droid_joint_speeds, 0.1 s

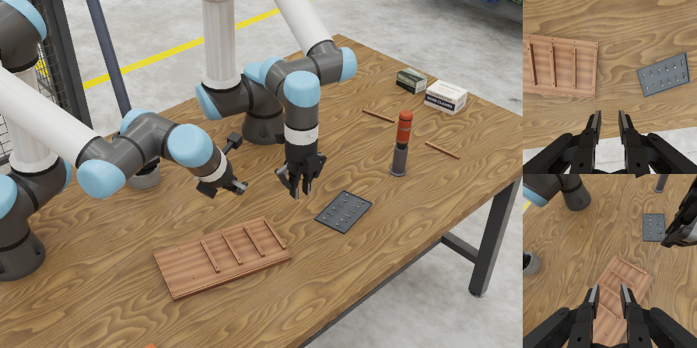R joints 20 6 106 106 55 92, 423 5 234, -28 50 -82, 94 32 -13, 30. L joints 15 5 109 114 90 6, 499 158 188, 0 0 -100, 17 99 0, 25. Camera 1312 -627 1140, -60 49 -63, 65 76 -2

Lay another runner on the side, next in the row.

[0.69, 0.24, -0.24, 0.65, 0.68, 0.67, 0.64, -0.45, -0.13, 0.10, -0.04, 0.00, -0.31, 0.70]
